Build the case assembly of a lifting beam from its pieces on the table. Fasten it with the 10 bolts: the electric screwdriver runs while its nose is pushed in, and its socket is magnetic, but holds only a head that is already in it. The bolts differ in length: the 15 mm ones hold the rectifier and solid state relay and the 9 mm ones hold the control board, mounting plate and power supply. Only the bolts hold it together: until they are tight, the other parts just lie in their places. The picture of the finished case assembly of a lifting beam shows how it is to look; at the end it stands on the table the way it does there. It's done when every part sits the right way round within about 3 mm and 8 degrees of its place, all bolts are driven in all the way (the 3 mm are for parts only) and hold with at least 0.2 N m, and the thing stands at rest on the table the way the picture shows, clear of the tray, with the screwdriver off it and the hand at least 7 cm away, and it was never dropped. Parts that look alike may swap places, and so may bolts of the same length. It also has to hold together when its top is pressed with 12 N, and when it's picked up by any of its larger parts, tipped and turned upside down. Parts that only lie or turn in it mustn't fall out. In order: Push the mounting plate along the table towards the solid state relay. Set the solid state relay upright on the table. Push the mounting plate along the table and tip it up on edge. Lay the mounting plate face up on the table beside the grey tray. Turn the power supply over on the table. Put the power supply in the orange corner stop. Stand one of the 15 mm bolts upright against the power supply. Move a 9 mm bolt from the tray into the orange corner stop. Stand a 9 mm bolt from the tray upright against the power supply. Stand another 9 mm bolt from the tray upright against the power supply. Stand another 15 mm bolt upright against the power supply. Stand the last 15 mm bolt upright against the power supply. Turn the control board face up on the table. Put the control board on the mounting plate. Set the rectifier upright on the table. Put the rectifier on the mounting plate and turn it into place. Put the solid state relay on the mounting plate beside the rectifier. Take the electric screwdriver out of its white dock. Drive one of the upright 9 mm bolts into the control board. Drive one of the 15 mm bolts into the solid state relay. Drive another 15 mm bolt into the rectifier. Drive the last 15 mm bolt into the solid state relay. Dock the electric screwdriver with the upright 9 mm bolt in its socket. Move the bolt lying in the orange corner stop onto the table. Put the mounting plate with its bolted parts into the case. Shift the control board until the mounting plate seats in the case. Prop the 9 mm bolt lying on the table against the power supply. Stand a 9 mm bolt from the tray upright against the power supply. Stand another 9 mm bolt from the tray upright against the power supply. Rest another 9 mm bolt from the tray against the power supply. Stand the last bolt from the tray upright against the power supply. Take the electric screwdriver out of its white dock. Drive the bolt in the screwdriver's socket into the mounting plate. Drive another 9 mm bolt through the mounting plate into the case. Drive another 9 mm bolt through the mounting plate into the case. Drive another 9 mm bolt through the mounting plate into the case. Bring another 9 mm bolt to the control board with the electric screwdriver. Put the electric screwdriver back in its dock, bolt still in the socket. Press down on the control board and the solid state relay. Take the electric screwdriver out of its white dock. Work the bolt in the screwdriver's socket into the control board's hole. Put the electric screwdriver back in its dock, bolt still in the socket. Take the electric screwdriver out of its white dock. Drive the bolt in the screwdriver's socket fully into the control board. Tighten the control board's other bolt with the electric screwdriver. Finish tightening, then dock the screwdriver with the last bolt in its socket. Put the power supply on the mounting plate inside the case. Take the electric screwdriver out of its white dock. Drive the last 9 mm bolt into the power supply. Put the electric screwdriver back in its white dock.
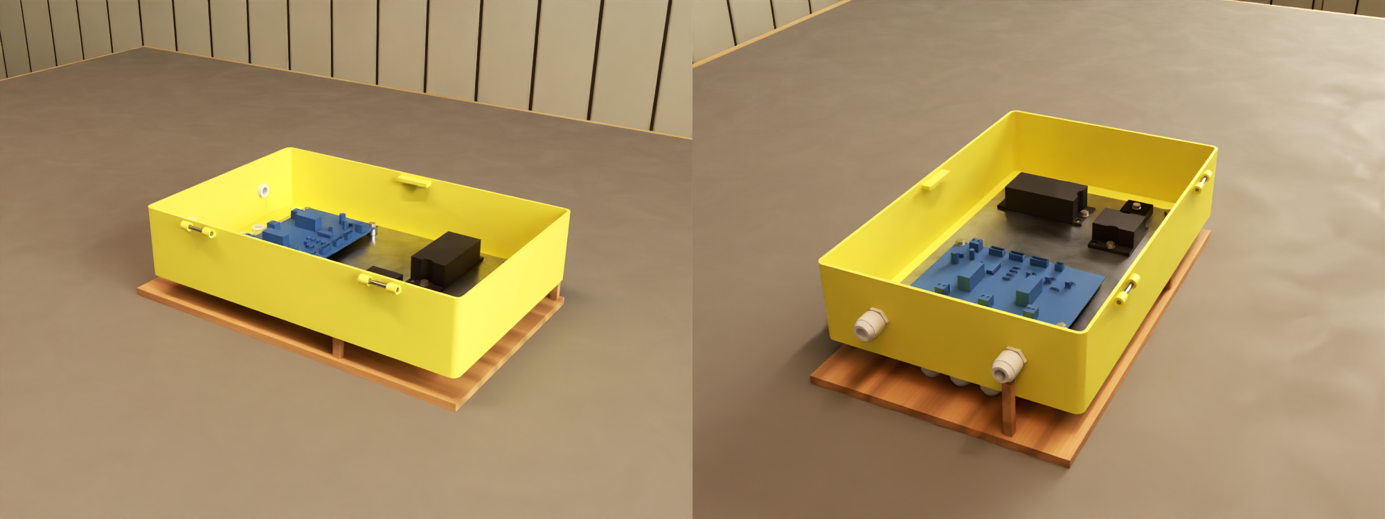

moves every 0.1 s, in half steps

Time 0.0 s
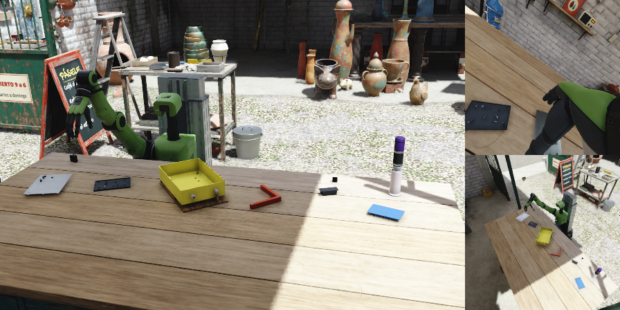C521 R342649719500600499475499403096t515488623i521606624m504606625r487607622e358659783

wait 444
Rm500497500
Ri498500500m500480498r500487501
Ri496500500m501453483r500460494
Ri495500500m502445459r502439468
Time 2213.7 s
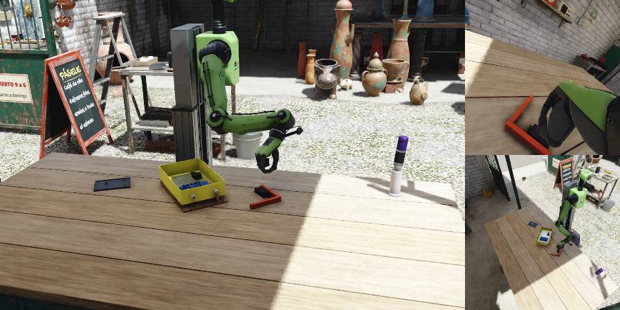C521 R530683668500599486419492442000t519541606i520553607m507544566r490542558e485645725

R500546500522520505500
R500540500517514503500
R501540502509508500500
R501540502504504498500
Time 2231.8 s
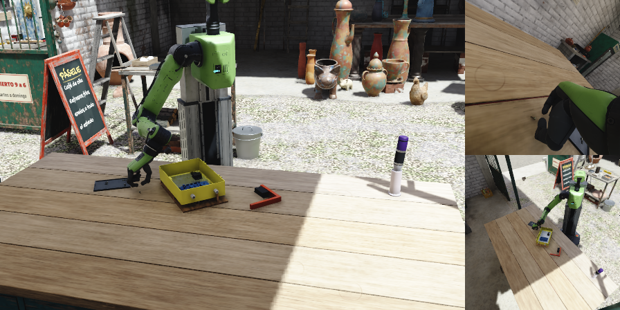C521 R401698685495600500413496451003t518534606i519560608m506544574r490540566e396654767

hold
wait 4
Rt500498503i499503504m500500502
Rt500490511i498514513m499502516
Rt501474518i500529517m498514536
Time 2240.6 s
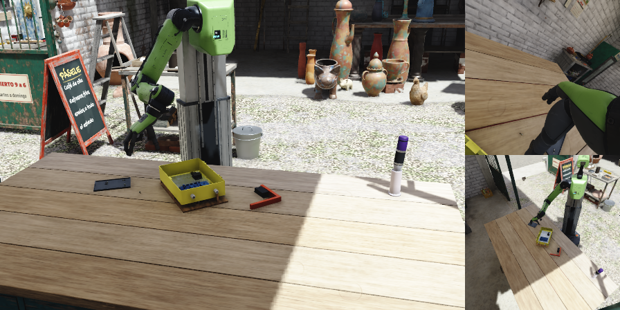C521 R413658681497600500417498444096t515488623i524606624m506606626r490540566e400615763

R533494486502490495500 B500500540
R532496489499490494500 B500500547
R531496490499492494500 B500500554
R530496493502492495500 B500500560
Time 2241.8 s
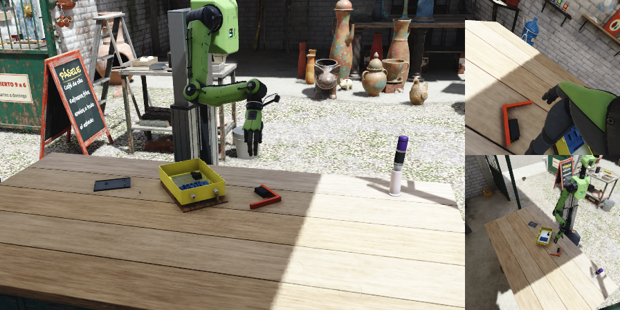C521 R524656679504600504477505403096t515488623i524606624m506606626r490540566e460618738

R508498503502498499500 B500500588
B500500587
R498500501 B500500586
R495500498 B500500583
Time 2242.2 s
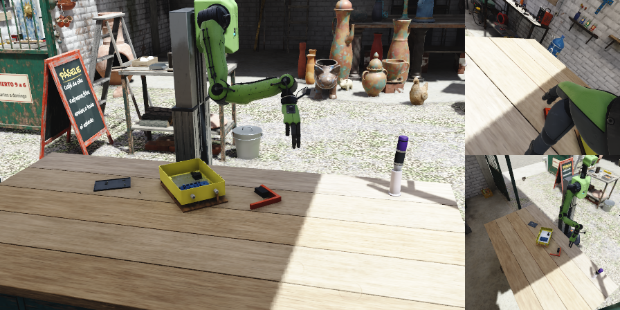C521 R561656697502600505503505400096t515488623i524606624m506606626r490540566e485618739

R494500496500502500500 B500500580
R491500495 B500500577
R488500493498504501500 B500500573
R486500489498504501500 B500500568
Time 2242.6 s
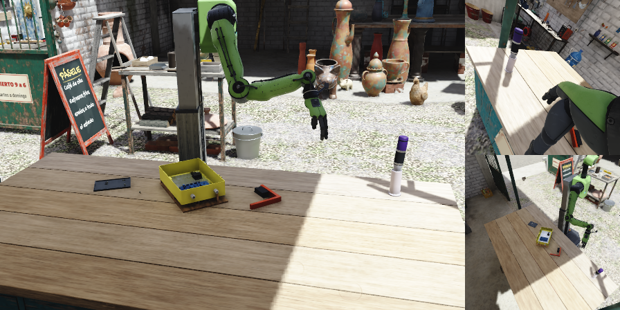C521 R587656719501600504522504403096t515488623i524606624m506606626r490540566e505618744

R484500485497506499500 B500500561
R481500483497506499500 B500500555
R480500481496506502500 B500500548
R482502480496508502500 B500500541
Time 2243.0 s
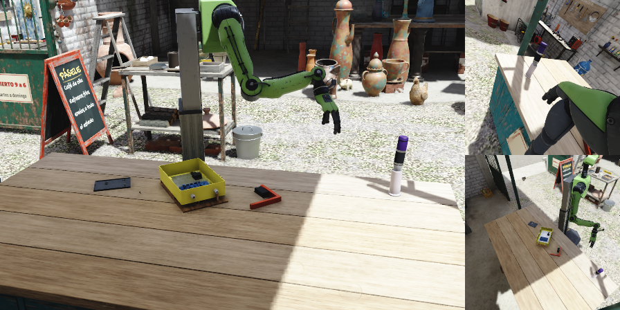C521 R600657734500600502533502405096t515488623i524606624m506606626r490540566e517617748

R480504476496508502500 B500500534
R479504474496508500500 B500500526
R479502474496508500500 B500500518
R478502473496510500500 B500500509
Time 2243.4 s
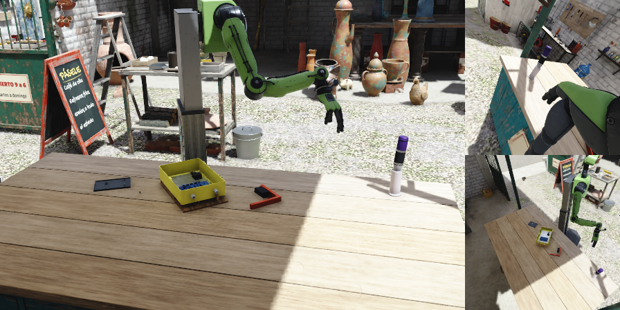C521 R603657737500600498533499406096t515488623i524606624m506606626r490540566e521616749

R478502473496510500500
R480504476496508500500
R485502483
R493500490498502501500
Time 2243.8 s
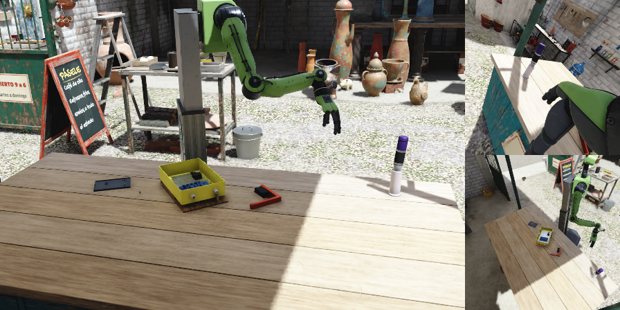C521 R600658733500600495529496404096t515488623i524606624m506606626r490540566e519614746

R496500495
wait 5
R500500500500500500500
R500498500
R500496500
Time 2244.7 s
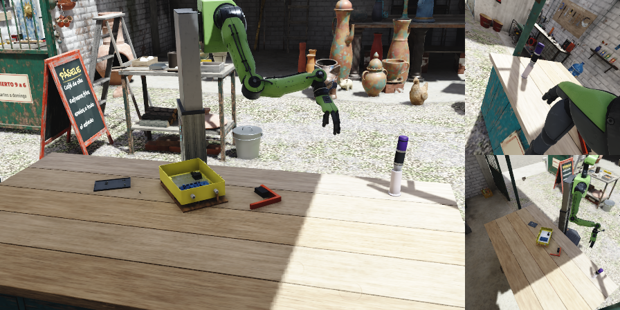C521 R600658732499600495528495404096t515488623i524606624m506606626r490540566e519614745

R500492500
hold
hold
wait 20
Rt500501500i500496501m500499500
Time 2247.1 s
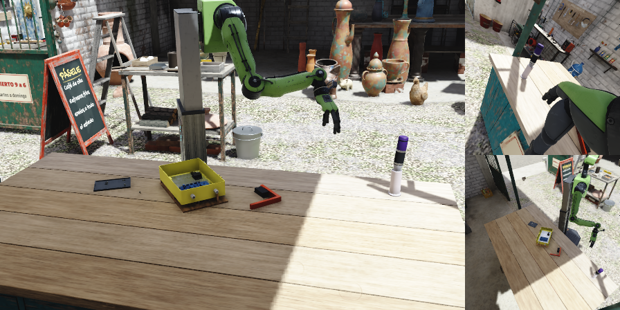C521 R600657732499600495528495404096t516488623i524606624m506606626r490540566e519614745

R491508491498500501500t500509501i500487501m500490499
R481520474496500500500t499513501i500485501m500489500
R469534457494500501500t499513501i500489500m500488500
R461540445493498499500t500505500i500496500m500495500
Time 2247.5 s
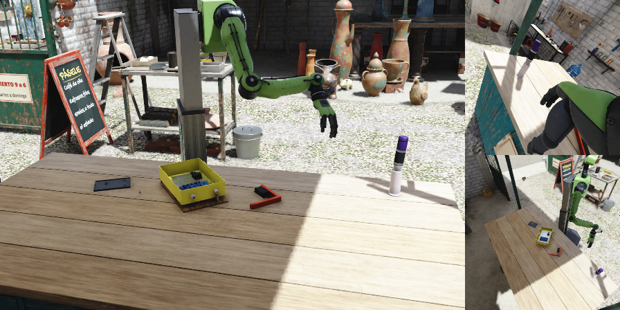C521 R595662726499600491528492404075t515502625i524590625m506593625r490540566e515613743

R451546439491498500500t500504500m500495500
R445548435491496500500t500505500i500498500m500498500
R440550433493494499500t500513500i500494500m500495500r500501498
R437550432493494499500t500501500i500500499m500499500r500500499
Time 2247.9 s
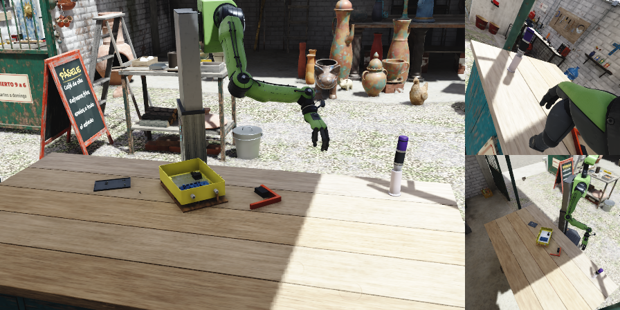C521 R584673712500599484531485406062t515510625i524586625m506589625r490541565e505609736

R433548437496492500500t500497500i500502500r500500501
R429546438497492499500
R425544440500490500500t500497500
R423542444503490501500
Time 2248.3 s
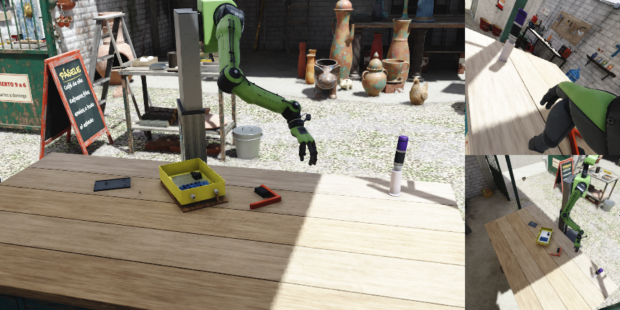C521 R569682699501598483537483409069t515505625i524589625m506589625r490540566e495602729

R420536447504490500500
R419534450507490501500
R415530452508490503500
R411524452510490502500
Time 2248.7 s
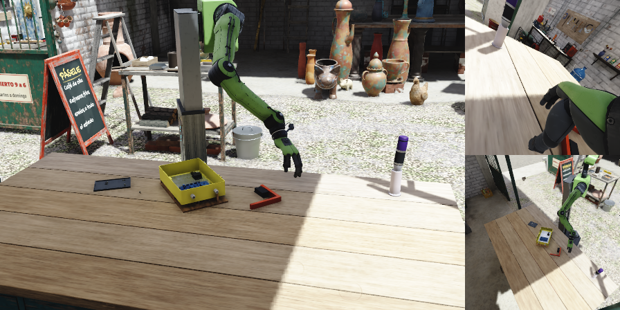C521 R552689689502599487544487411070t515505625i524589625m506589625r490540566e487594724

R407516453511492504500
R407510453511492504500
R413504457512494503500
R421498460511496504500
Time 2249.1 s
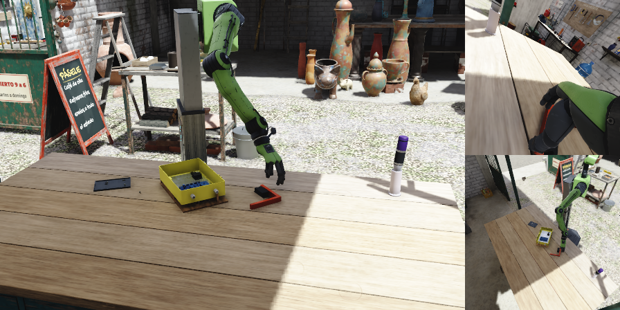C521 R534691679500600496549496413070t515505625i524589625m506589625r490540566e483584720

R433492465509496505500
R443488469508498503500
R458490478505498502500
R473496486503500501500
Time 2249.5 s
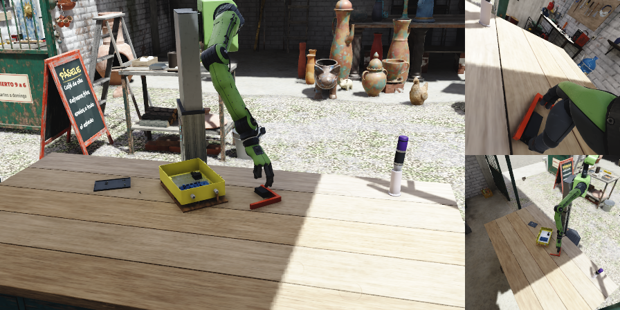C521 R523689674497600501550502414070t515505625i524589625m506589625r490540566e482578717

R486502493500500500500
R496508500
R501508502
R500504500
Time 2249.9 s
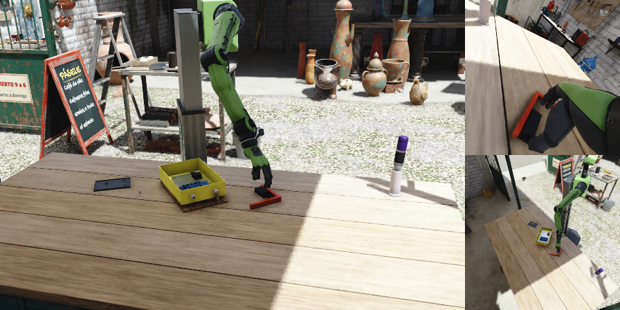C521 R522691673497600501550502414070t515505625i524589625m506589625r490540566e481580718

hold
hold
hold
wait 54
R501502502
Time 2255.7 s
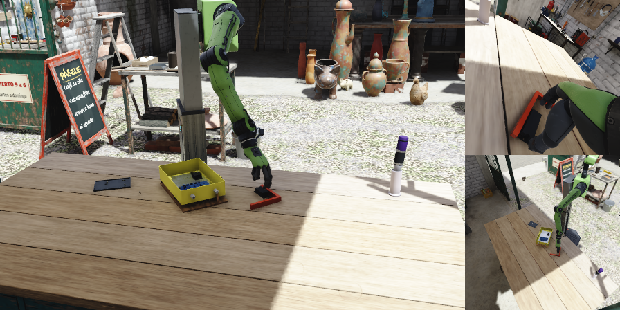C521 R522691673497600501550502414070t515505625i524589625m506589625r490540566e480580718

R504510500498502496500
R506520499
R504526498498502496500
R502528499
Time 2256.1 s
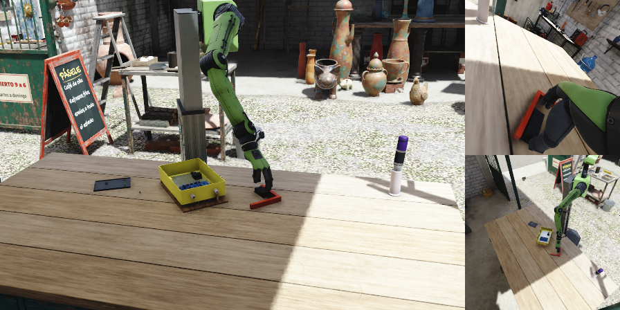C521 R523694673499600500549501413070t515505625i524589625m506589625r490540566e479585721

R502524499497500499500
R500520500
R500516500
R501512502
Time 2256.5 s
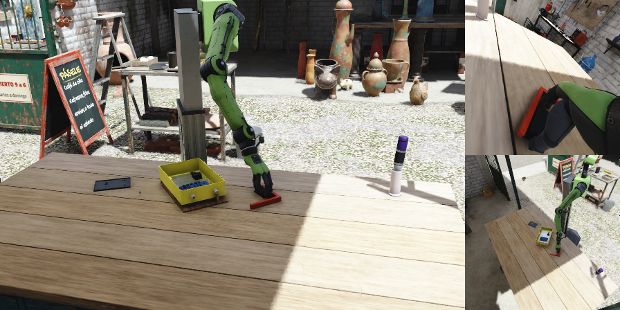C521 R523699673500600499549499413070t515505625i524589625m506589625r490540566e479591724

R501508502
R500506500
hold
hold
